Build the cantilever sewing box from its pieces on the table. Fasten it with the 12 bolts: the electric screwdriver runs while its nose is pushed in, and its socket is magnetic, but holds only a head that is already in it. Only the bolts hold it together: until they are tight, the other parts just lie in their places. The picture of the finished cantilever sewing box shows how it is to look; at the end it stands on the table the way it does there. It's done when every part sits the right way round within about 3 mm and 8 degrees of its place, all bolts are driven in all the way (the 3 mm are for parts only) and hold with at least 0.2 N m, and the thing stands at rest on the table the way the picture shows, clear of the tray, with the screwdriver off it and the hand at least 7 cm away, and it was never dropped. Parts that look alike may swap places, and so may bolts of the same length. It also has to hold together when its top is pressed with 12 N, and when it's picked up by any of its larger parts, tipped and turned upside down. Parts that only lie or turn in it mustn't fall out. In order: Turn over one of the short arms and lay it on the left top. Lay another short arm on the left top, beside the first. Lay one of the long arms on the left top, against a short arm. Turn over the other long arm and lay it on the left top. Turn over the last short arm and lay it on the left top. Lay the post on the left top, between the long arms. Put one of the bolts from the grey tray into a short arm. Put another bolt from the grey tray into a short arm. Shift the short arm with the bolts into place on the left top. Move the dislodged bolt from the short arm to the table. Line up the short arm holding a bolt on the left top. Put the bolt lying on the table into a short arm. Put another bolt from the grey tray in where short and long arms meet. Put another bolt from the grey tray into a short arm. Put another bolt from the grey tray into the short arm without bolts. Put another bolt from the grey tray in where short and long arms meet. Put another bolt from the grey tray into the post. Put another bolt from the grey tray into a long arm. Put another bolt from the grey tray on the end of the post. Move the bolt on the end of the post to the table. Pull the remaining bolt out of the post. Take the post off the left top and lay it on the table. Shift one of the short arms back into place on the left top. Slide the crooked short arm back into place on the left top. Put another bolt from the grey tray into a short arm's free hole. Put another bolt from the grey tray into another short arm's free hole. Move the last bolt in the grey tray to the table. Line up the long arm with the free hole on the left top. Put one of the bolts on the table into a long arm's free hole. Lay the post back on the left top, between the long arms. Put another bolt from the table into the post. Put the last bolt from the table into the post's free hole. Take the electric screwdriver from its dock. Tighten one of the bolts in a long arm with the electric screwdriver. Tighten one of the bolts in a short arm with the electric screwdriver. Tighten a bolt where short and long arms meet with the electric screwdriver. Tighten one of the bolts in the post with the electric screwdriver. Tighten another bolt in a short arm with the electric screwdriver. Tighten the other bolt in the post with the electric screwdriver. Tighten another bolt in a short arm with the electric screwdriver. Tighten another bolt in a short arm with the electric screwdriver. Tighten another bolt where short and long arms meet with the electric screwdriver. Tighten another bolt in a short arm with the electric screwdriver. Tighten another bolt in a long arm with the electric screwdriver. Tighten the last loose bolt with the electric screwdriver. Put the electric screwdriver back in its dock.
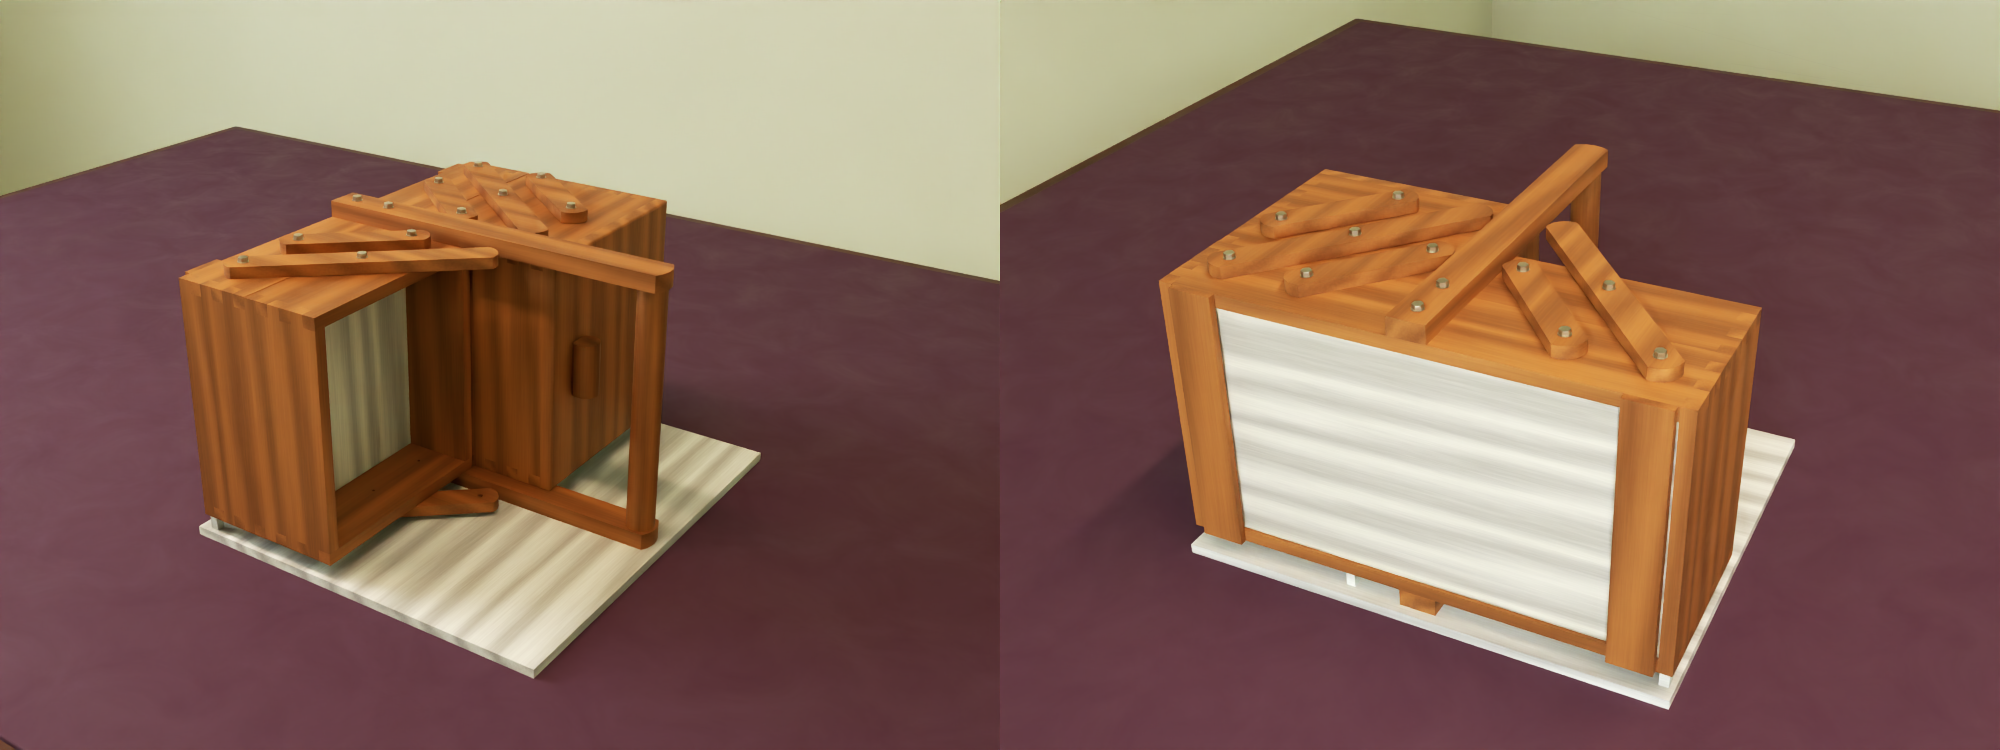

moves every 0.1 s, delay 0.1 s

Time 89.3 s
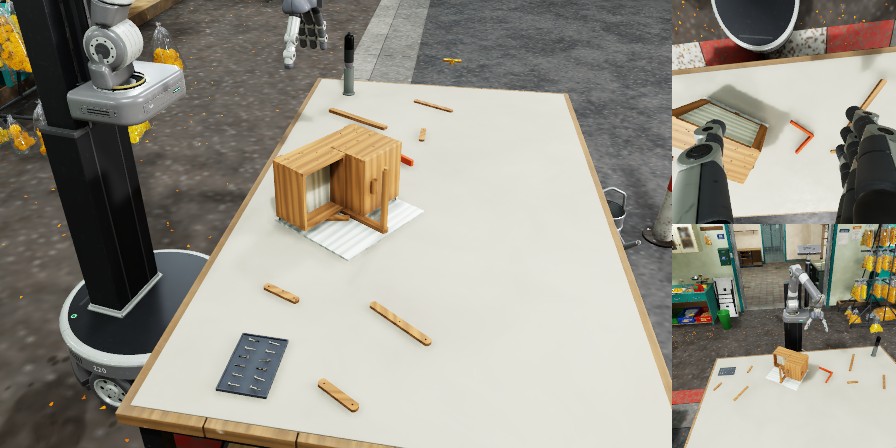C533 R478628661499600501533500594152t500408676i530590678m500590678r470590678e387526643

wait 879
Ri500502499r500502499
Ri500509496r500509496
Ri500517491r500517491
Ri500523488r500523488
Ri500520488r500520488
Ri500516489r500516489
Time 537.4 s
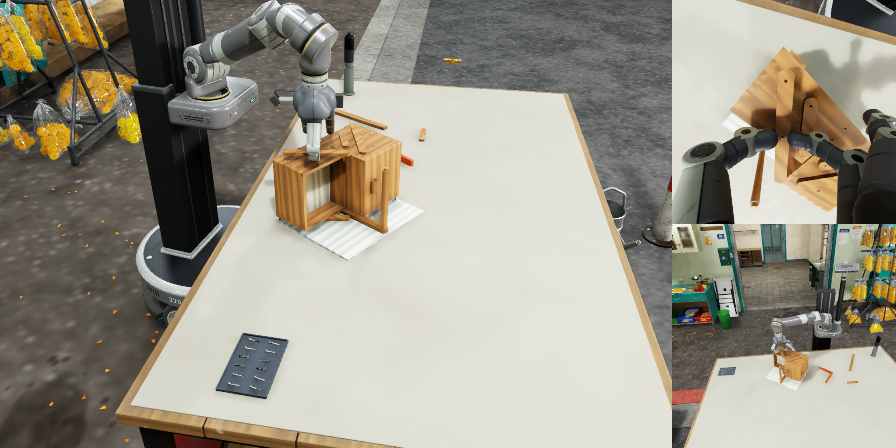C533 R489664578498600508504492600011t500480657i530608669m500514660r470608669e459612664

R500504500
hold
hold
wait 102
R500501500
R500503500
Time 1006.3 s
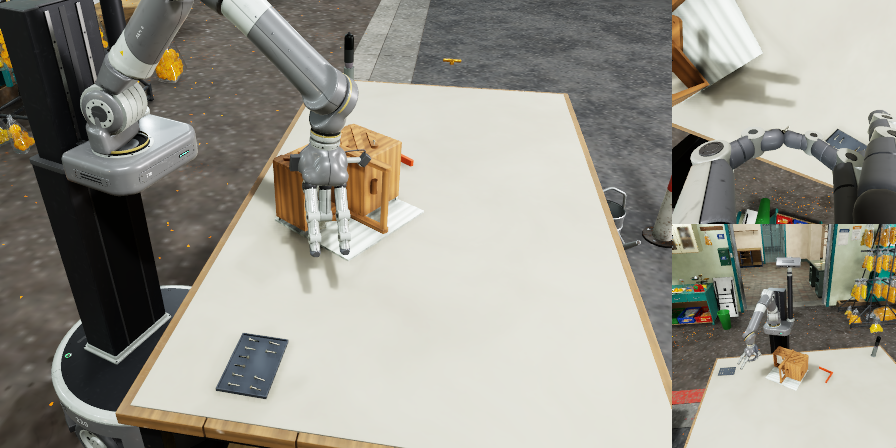C533 R492671517489599498530502405000t500488658i530613666m500508660r470614666e426560570

R514480544508489500500i500499500r500501499
R514482542507490500500r500500499
R515482541507489501500r500499501
R515482542508489501500
R514481542508489501500
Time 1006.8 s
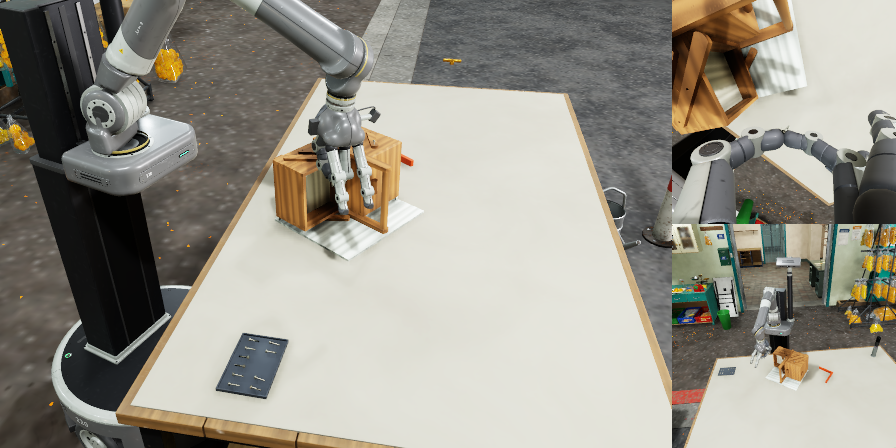C533 R500660541489599509549513414000t500488658i530612666m500508660r470613666e423557574

R514481543507489501500r500500499
R516483544506489502500r500502498
R517486545506489503500r500501499
R517489546506488503500r500499500
R517491547505488504500r500498501
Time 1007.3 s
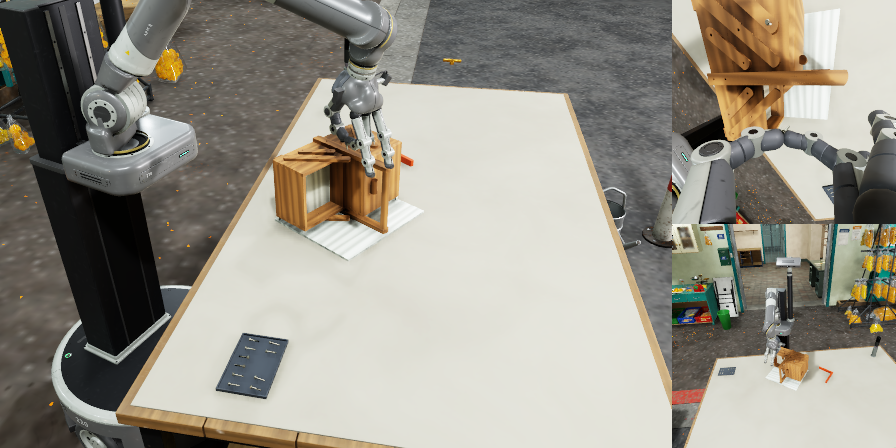C533 R509650566483597518566525429000t500488658i530612666m500508660r470614665e427559578

R517494548504488504500r500499501
R517496548503488504500
R517497548503487504500
R516500547503488504500
R515504543503489505500
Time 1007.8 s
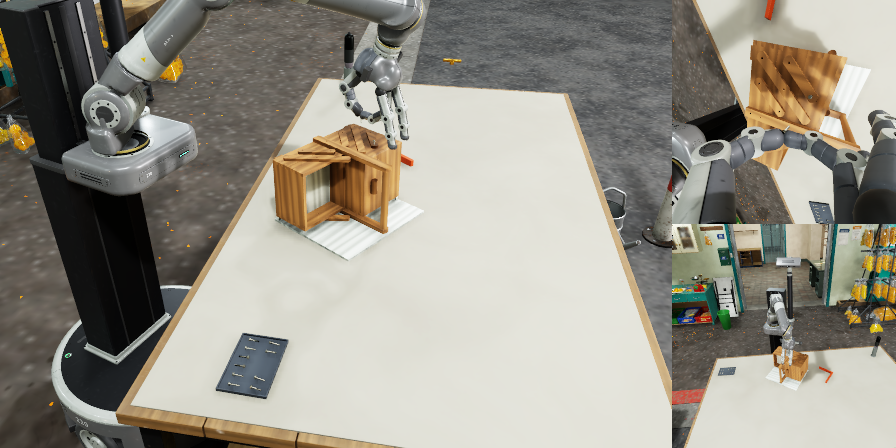C533 R518646593471594519579535449000t500488658i530612666m500508660r470613666e440569585

R512509536503491504500
R510517527502493503500
R506521516501495502500
R504525508
R502521503
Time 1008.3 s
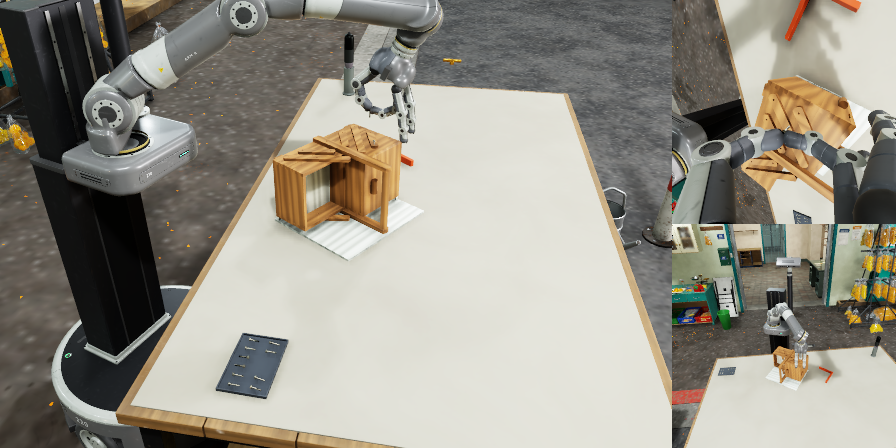C533 R524653611462591517583542463000t500488658i530612666m500508660r470613666e452584592

R500515500
R500508500
R500504500
hold
hold
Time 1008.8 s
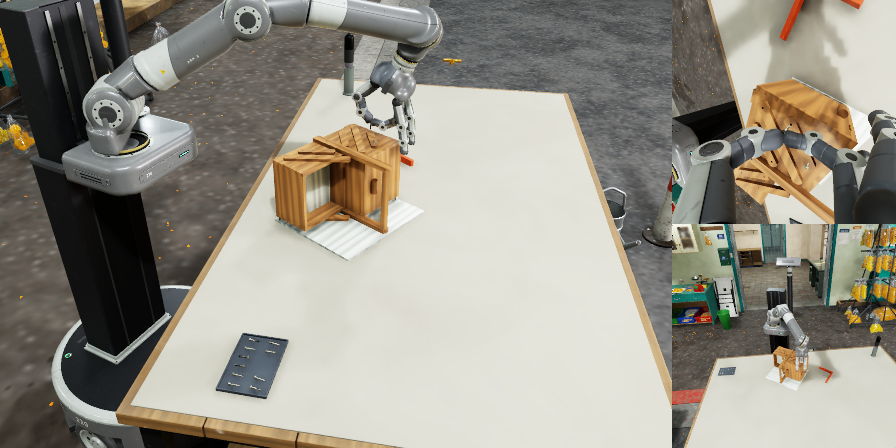C533 R525660612462591517583542464000t500488658i530612666m500508660r470613666e453586592

hold
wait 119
R500503500
R499504499
R499503499
hold
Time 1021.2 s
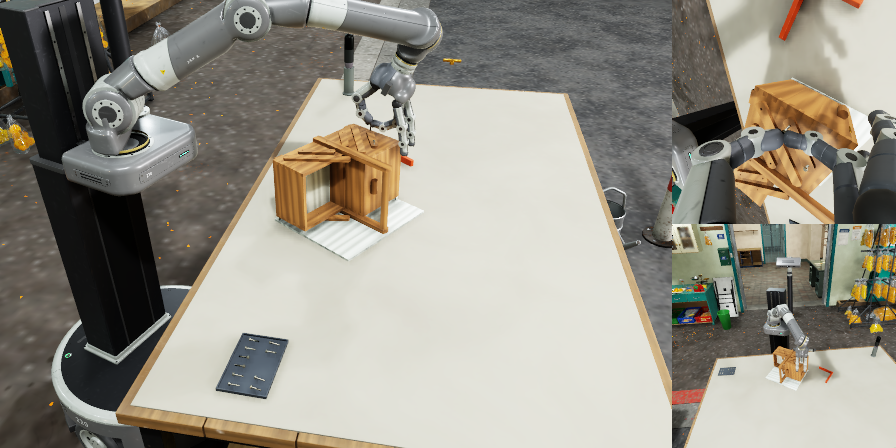C533 R525662612462591517583542464000t500488658i530612666m500508660r470613666e453586592

R500500500
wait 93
R499501500
hold
hold
hold
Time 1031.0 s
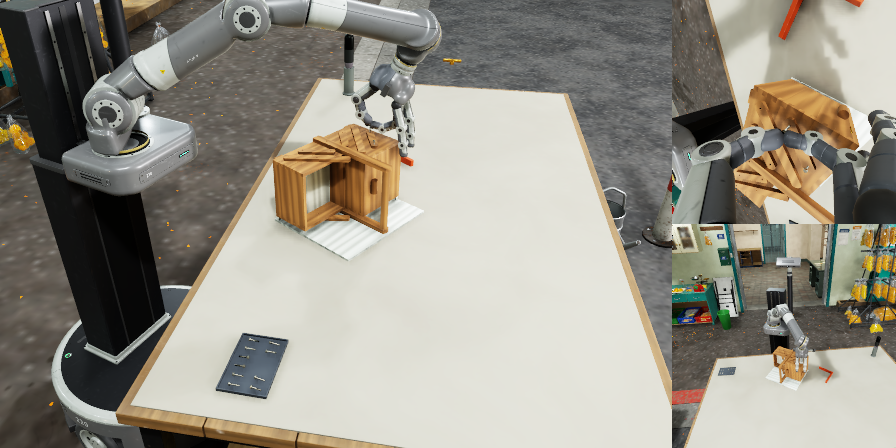C533 R525662612462591517583542464000t500488658i530612666m500508660r470613666e453586592

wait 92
R500501499
R500502499
hold
hold
hold
hold
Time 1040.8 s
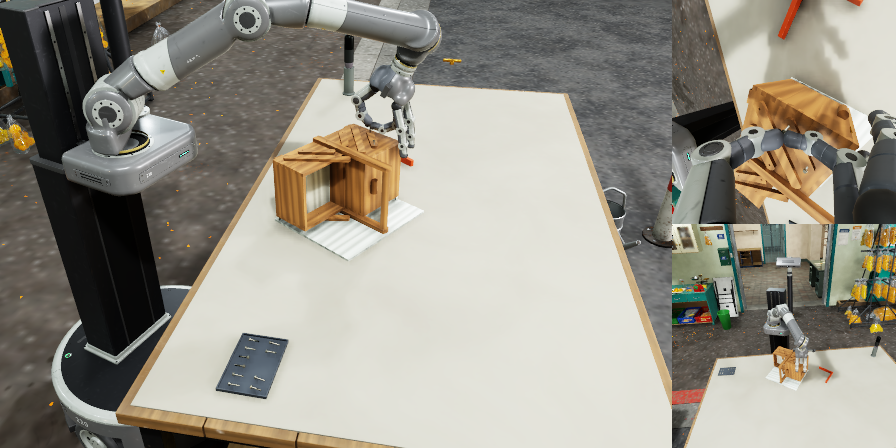C533 R525663612462591517583542464000t500488658i530612666m500508660r470613666e453586592

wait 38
R500500500
R500502500
R500504500e500506501
R500503500
hold
hold
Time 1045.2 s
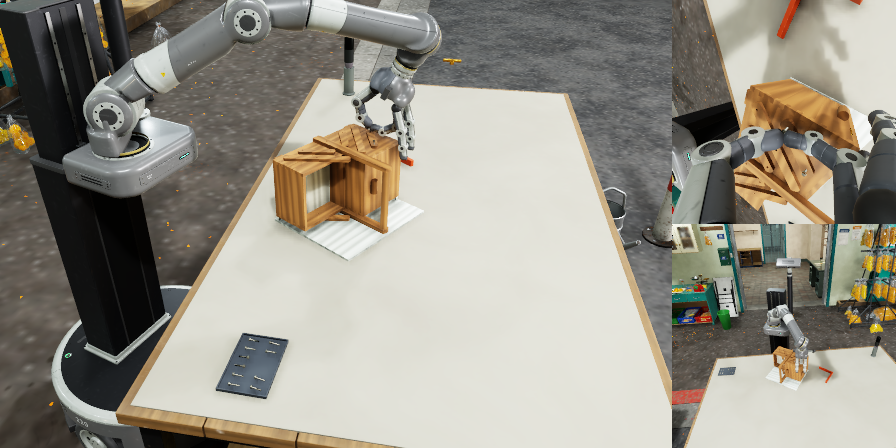C533 R525664612462591517583542464000t500488658i530612666m500508660r470613666e453588592

hold
hold
hold
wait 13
Rt500501499m500499499
Rt500501500m500499500
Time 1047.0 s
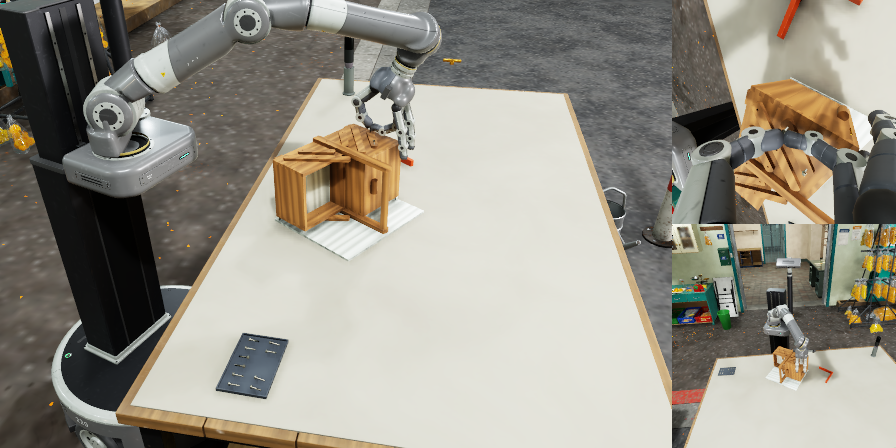C533 R525664612462591517583542464000t500488658i530612666m500508660r470613666e453588592

Rt500498500m500501500
Rt500497500m500503500
hold
Ri500505496m500503500r500505496
Ri500509494m500502500r500508494
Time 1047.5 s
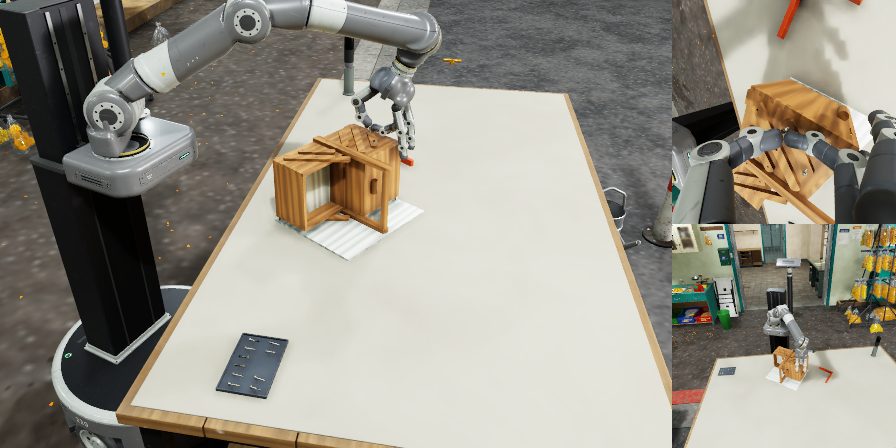C533 R525664612462591517583542464001t500486658i530612666m500510660r470613666e453588592

Rr500509493
Ri500507495r500507494
Ri500503497
Rr500503498
Ri500502498
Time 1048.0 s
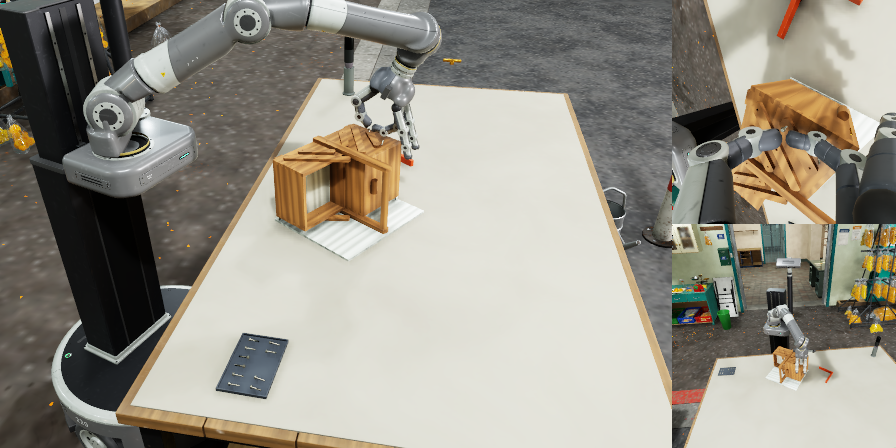C533 R525664612462591517583542464004t500485658i530623659m500512660r470623659e453588592

Ri500505496
Ri500505496
Ri500503497r500501499
hold
Rr500502498
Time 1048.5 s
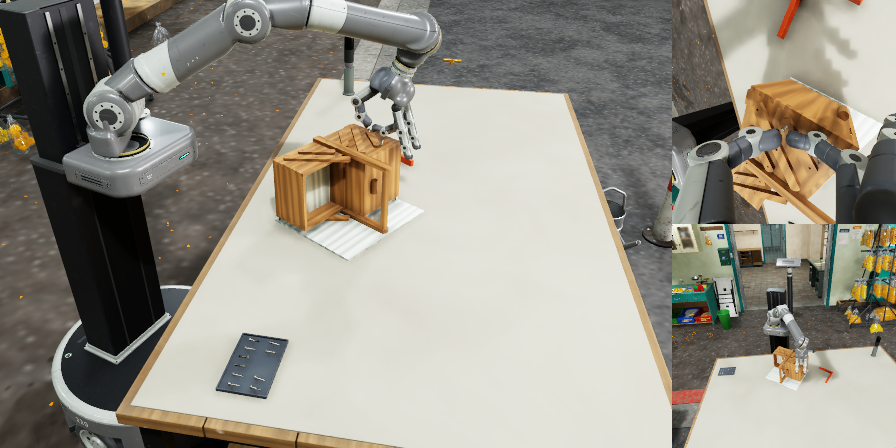C533 R525664612462591517583542464004t500485658i530625657m500512660r470623659e453588592

Ri500503497
hold
hold
Rr500503497
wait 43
Rt500498500m500502500
R500499500
R501497500
R501495499
R501493499
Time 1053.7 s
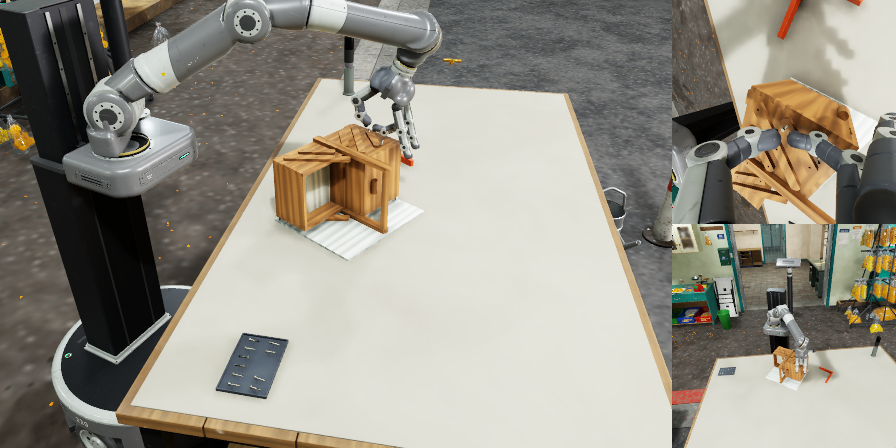C533 R525663612462591517583542464007t500484658i530622659m500514660r470622659e453588592

R501491499
R500492500
hold
R500498500
hold
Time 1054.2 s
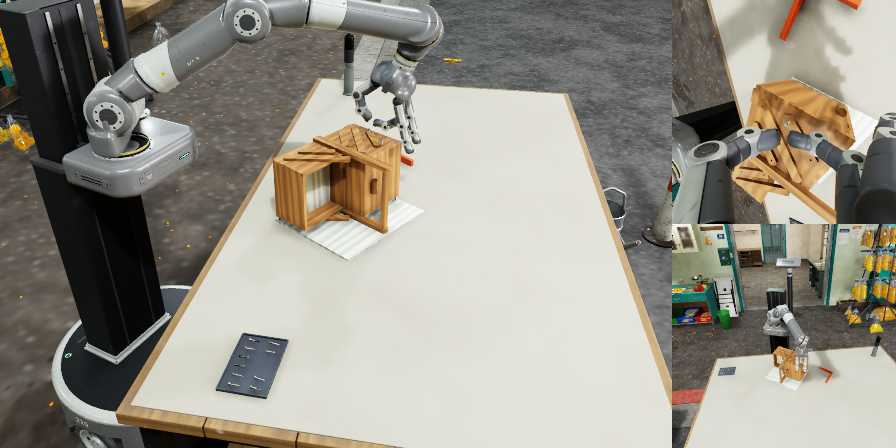C533 R525660612462591517583542464008t500484658i530622659m500514660r470622659e453588592

hold
hold
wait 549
R500498500
R500494500
R499488500500499500500
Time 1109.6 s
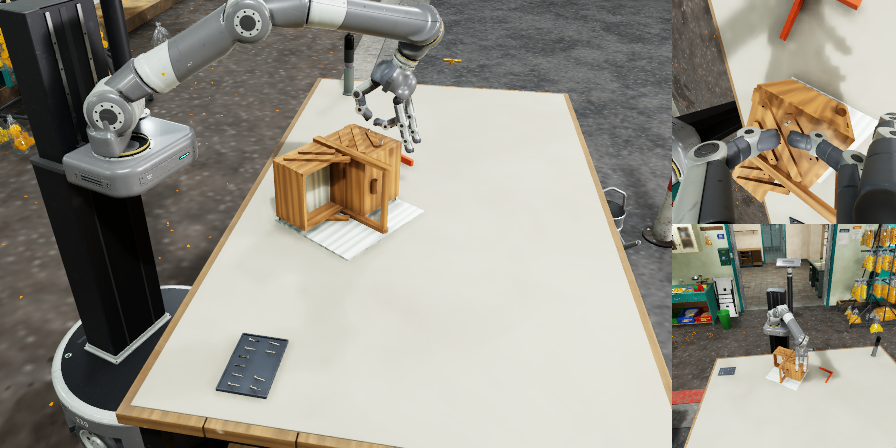C533 R525659612462591517583542464008t500484658i530622659m500514660r470622659e453588592

R499481499500498499500
R500478498500496498500t500497500m500503500
R500479497499492497500
R500486496498487495500m500503500
R500495494498482492500
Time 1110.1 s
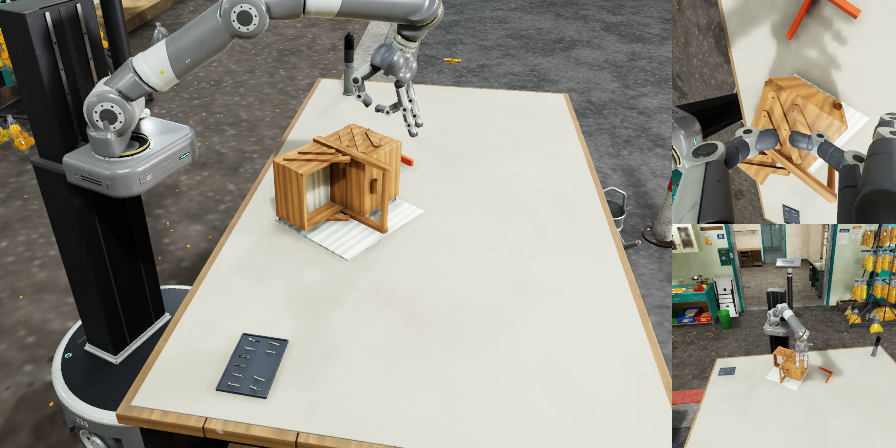C533 R526649610464593512588538472012t500481658i530622659m500516660r470622659e451585593

R500502493498478489500
R500508492498477488500
R500512492499478489500
R501515492501482490500
R501516494501487492500
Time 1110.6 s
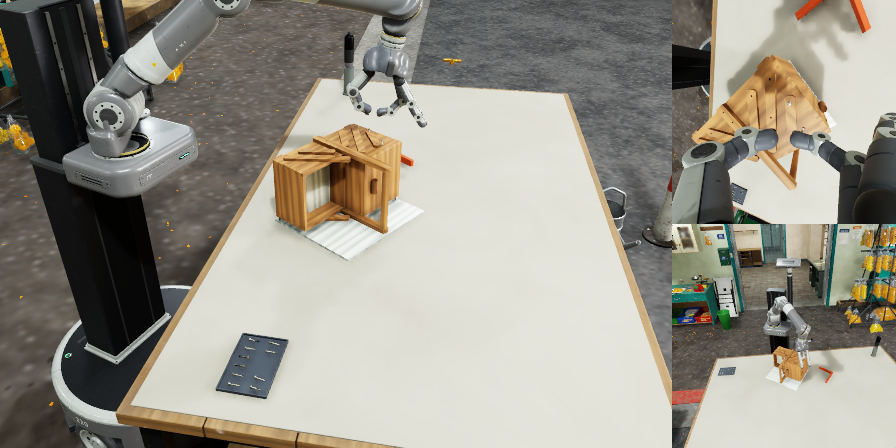C533 R526652606481598499598519510014t500481658i530622659m500517660r470622659e442574593

R500515497500492495500
R500512498500496498500
R501508499
R500505500
hold
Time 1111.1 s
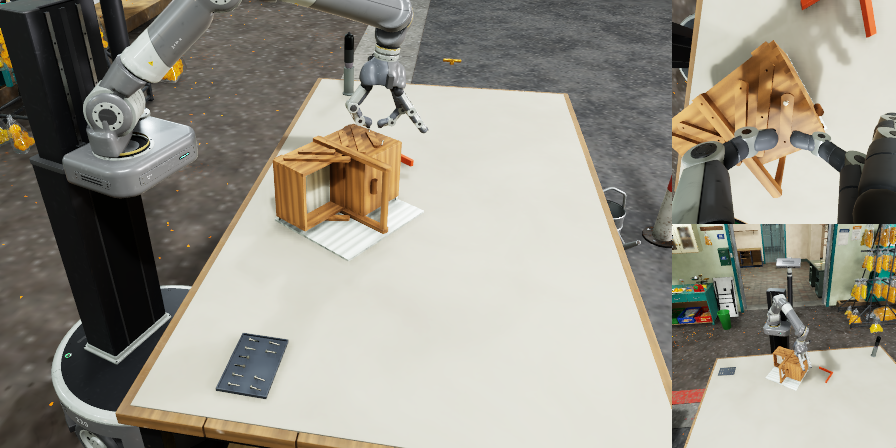C533 R526659605487599498597513521014t500481658i530622659m500517660r470622659e439570591

hold
R500500500
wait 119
R500501500
R500505500
R500509500
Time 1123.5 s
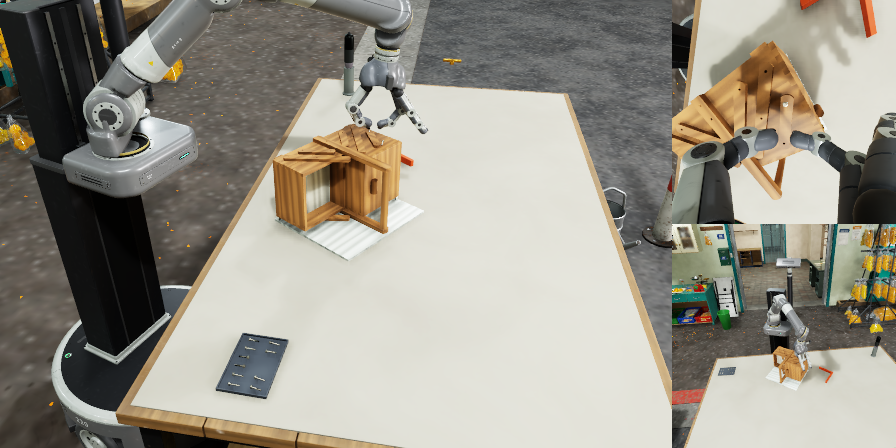C533 R526660605487599498597513521014t500481658i530622659m500517660r470622659e439570591

R500511500
R500510500
R499507500
R499505499
R500503499
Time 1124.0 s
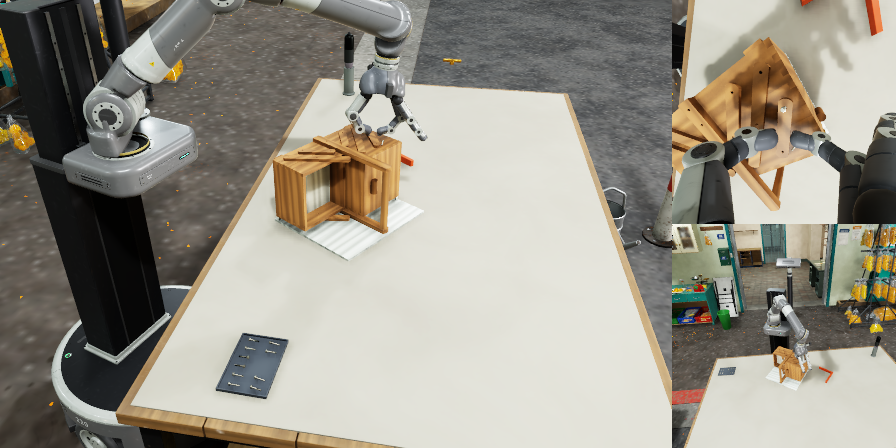C533 R526665605487599498597513521014t500481658i530622659m500517660r470622659e440571591

hold
hold
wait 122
R500501500
R500503500
R500504500
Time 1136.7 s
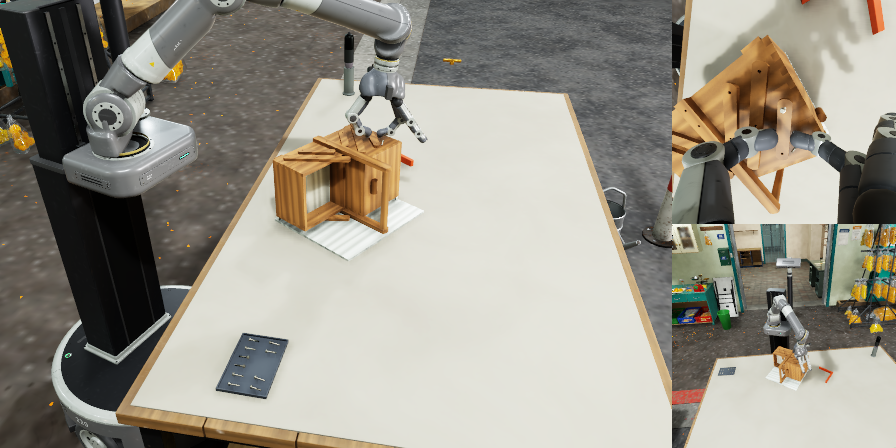C533 R526666605487599498597513521014t500481658i530622659m500517660r470622659e440571591

R500504500
R499503500t500506500i500502498m500495500r500502498
R499502500
R500500500t500501500m500499500
Rt500502498i500501499m500497498r500502498
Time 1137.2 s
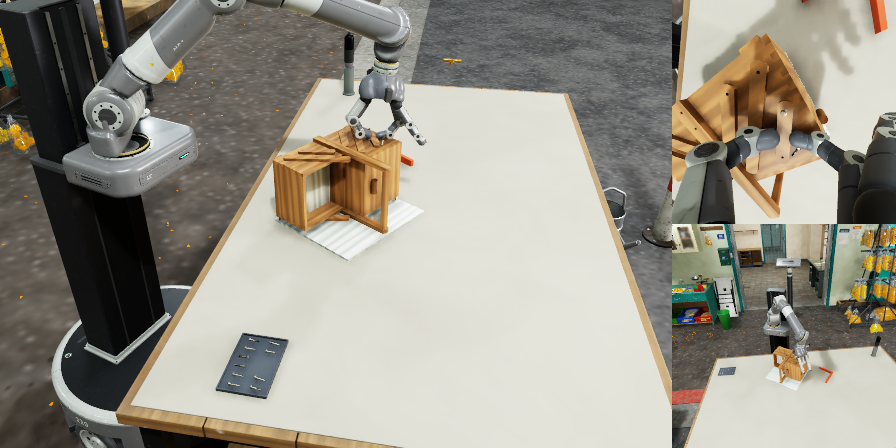C533 R526667605487599498597513521011t500483659i530622660m500517661r470621660e441572591

Ri500499500r500499500
Ri500499501r500499501
Ri500499501r500499501
hold
hold
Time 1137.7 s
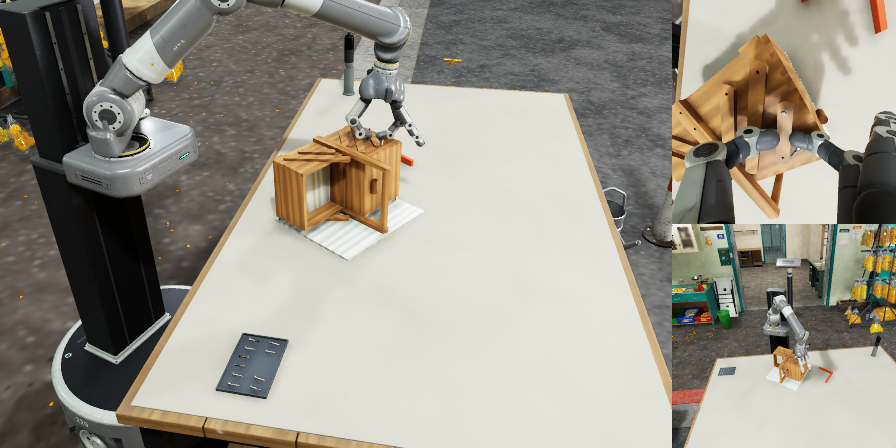C533 R526668605487599498597513521011t500483658i530618663m500516660r470618663e441572591

hold
Ri500499500r500499500
hold
R500500500
Ri500496503r500496503
hold
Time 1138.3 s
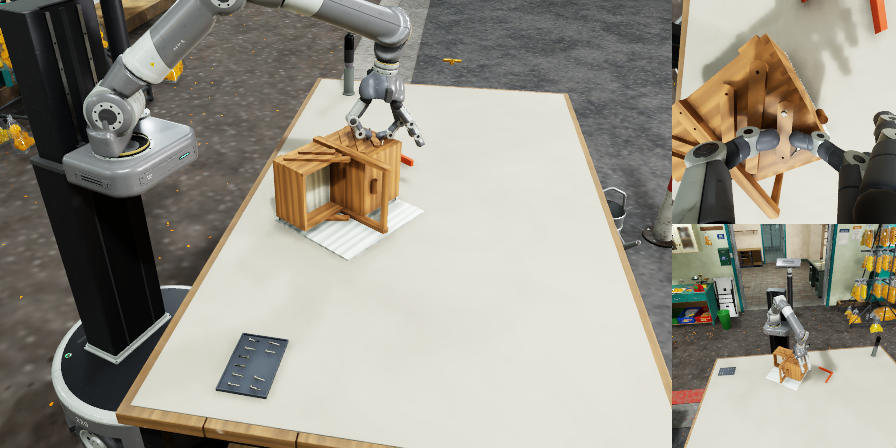C533 R526668605487599498597513521011t500483658i530617663m500516660r470617663e441572591

hold
hold
hold
hold
hold
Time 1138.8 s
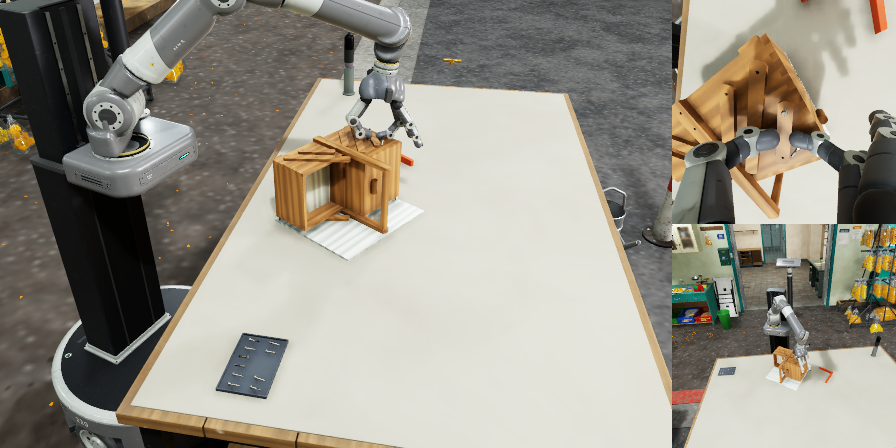C533 R526668605487599498597513521011t500483658i530613666m500516660r470613666e441572591

hold
hold
hold
hold
hold
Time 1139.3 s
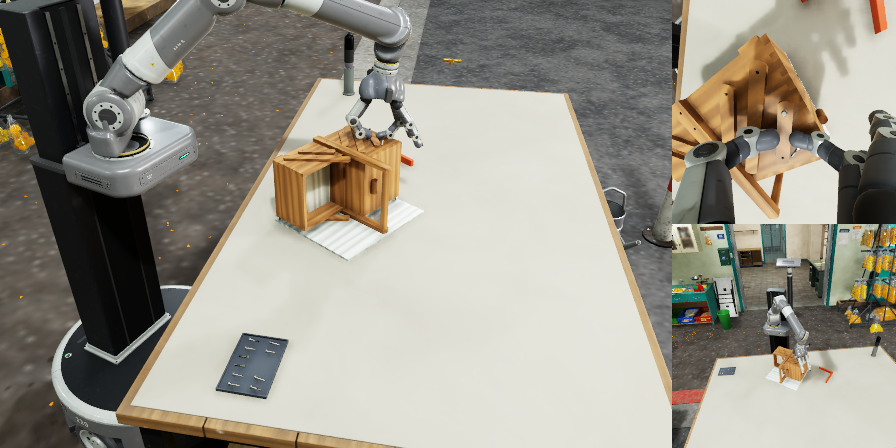C533 R526668605487599498597513521011t500483658i530613666m500516660r470613666e441572591

hold
hold
hold
hold
hold
